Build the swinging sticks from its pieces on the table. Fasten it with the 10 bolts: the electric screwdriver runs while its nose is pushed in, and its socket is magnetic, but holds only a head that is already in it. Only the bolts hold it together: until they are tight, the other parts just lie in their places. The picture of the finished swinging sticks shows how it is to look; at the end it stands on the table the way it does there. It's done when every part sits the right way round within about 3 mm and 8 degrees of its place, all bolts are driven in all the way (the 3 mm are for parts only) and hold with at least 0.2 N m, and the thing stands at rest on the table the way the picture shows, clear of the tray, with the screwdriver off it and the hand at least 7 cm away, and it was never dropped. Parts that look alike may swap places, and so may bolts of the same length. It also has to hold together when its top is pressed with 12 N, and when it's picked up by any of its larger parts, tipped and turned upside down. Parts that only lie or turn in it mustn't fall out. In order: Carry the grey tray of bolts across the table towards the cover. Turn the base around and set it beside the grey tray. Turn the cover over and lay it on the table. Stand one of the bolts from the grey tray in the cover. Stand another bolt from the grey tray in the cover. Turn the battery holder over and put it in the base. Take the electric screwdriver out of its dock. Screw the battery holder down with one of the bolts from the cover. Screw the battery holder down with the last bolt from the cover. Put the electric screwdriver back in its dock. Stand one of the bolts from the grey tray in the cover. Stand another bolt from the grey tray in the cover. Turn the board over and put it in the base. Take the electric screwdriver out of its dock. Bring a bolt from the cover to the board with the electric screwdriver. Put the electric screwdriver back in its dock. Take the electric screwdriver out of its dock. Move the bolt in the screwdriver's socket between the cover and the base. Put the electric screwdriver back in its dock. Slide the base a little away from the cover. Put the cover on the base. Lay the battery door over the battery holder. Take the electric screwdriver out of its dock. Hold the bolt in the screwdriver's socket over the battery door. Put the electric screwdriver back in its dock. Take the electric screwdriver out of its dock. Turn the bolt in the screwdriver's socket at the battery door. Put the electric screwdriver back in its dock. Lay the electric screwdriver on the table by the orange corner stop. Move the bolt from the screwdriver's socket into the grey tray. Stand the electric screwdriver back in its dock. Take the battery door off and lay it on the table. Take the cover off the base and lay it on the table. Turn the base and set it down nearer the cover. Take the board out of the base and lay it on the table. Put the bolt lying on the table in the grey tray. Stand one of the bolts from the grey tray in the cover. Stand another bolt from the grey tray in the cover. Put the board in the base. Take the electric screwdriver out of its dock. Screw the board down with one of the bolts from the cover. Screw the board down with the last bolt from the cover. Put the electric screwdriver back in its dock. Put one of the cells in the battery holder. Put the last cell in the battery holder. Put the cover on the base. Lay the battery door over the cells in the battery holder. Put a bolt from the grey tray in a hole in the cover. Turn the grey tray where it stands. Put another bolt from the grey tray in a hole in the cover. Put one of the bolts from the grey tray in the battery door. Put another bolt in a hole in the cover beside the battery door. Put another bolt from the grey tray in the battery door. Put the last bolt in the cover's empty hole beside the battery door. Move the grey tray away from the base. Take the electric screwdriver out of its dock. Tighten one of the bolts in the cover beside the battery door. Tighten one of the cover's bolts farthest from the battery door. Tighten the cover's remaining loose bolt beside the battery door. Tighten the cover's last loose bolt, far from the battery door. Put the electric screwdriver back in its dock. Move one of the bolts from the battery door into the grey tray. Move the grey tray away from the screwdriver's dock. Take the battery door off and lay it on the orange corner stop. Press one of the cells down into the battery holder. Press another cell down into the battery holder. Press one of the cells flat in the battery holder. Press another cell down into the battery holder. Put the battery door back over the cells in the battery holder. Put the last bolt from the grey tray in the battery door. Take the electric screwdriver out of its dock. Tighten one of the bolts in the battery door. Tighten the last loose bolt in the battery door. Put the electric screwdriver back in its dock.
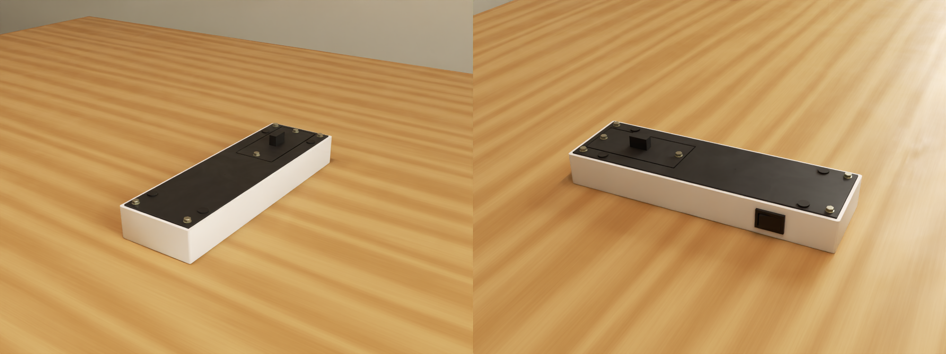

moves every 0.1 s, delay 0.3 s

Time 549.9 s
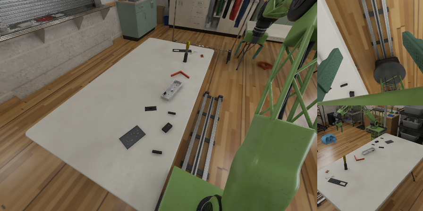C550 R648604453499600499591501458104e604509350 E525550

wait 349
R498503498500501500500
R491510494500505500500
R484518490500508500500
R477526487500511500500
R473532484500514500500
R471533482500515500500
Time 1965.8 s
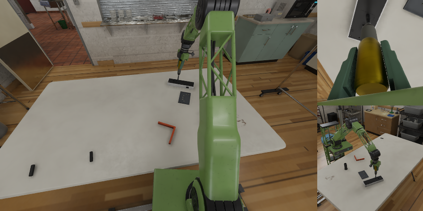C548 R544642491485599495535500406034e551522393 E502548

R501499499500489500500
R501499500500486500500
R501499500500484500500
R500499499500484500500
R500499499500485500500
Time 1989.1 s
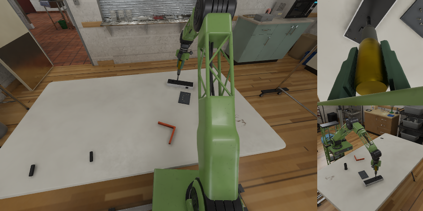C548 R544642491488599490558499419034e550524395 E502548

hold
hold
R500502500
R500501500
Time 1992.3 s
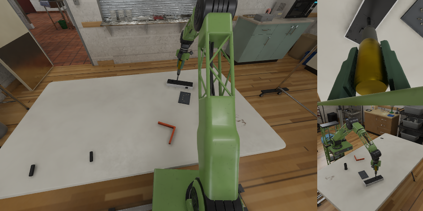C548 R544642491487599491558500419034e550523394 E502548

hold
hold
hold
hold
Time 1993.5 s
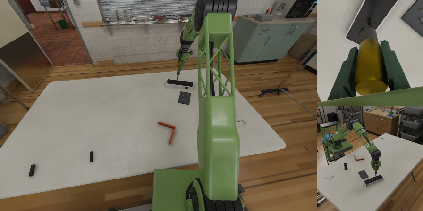C548 R544642491488599491558500419034e550523394 E502548

hold
hold
R500502500
R500501500
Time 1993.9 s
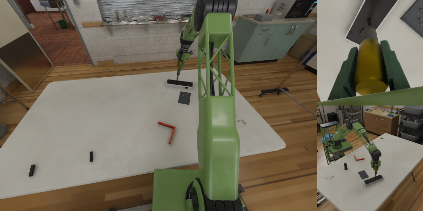C548 R544642491488599491558500419034e550523394 E502548

hold
hold
hold
hold
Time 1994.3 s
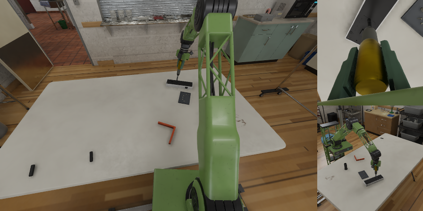C548 R544642491487599491558500419034e550524395 E502548

hold
hold
hold
hold
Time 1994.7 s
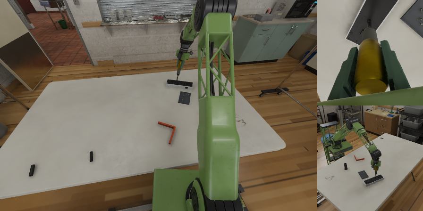C548 R544642491487599491558500419034e550523394 E502548

hold
hold
hold
hold
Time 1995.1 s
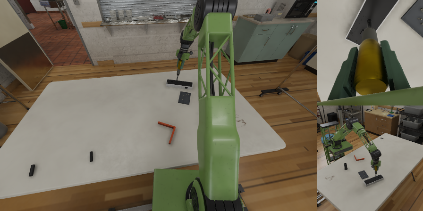C548 R544642491487599491558500419034e550523394 E502548

hold
hold
hold
hold
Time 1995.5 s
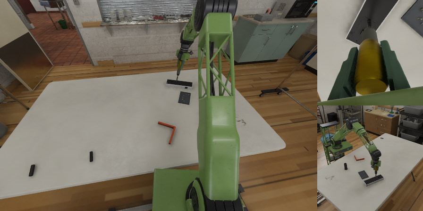C548 R544642491487599491558500419034e550523394 E502548

hold
R500501500
hold
R499500500
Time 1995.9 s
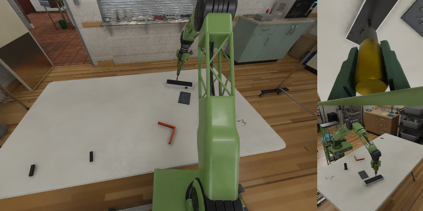C548 R544642491487599491558500419034e550524395 E502548

R499501500
hold
hold
hold
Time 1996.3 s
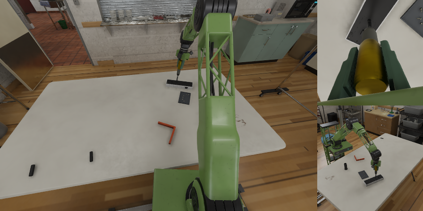C548 R544642491488599491558500419034e550524395 E502548

R500501500
hold
R500501500
hold
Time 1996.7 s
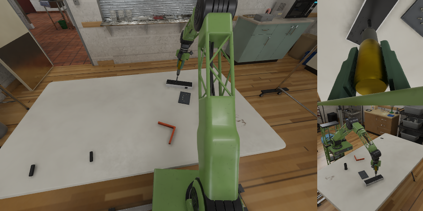C548 R544642491487599491558500419034e550523394 E502548

hold
R499500500
hold
hold
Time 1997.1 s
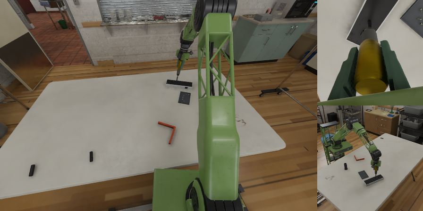C548 R544642491488599491558499419034e550524395 E502548

hold
hold
hold
hold
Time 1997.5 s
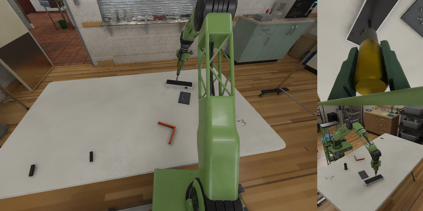C548 R544642491487599491558500419034e550523394 E502548

R500502500
R500501500
hold
hold
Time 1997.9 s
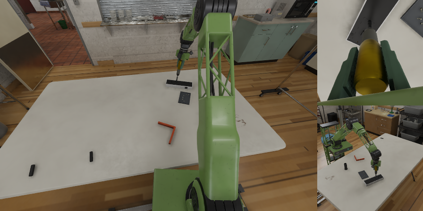C548 R544642491487599491558500419034e550523394 E502548

R500500500
hold
hold
hold
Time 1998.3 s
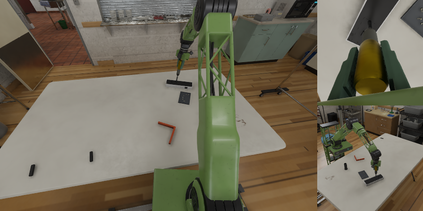C548 R544642491487599491558500419034e550523394 E502548

hold
hold
hold
hold
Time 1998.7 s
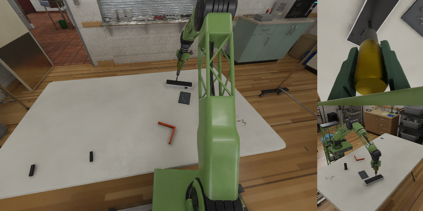C548 R544642491487599491558500419034e550523394 E502548

hold
hold
hold
hold
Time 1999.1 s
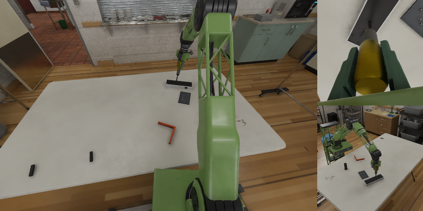C548 R544642491487599491558500419034e550524394 E502548

hold
hold
hold
hold
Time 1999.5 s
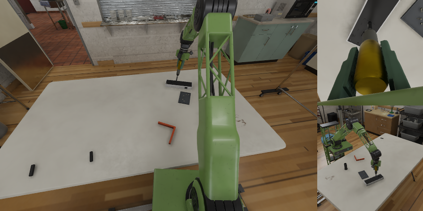C548 R544642491487599491558500419034e550523394 E502548

hold
hold
hold
R500501500
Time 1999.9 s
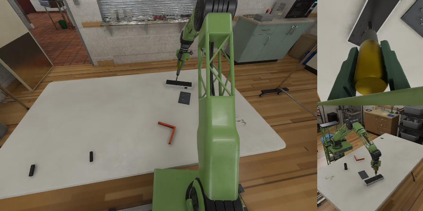C548 R544642491487599491558500419034e550523394 E502548

R500500500
hold
hold
hold
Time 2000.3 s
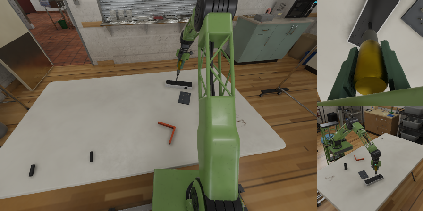C548 R544642491488599491558500419034e550523394 E502548

hold
hold
hold
hold
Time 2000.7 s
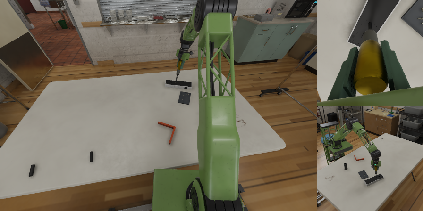C548 R544642491487599491558500419034e550523394 E502548

hold
hold
hold
hold
